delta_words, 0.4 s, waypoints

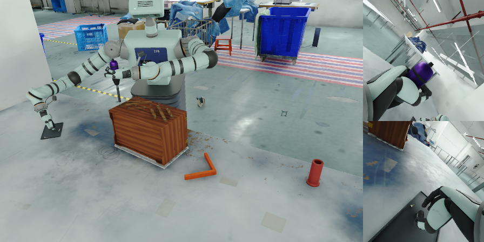R -703 734 1266, 22 97 6, 37 -3 -93, 4, tips 15 27 90, 15 51 92, 6 37 62. L -344 384 1164, -89 -8 44, 45 -3 89, 0, tips 11 -38 97, 17 -26 97, 5 -37 69. Base. Camera 750, -2 49 87, 100 4 0

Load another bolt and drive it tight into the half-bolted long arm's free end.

R left 6 up 2 away 6 tipaway 1 cw 17 tipright 3 open 1t500499500i500500500m500500500 L right 0 cw 1t514486494i504518485m500500493 B500499500
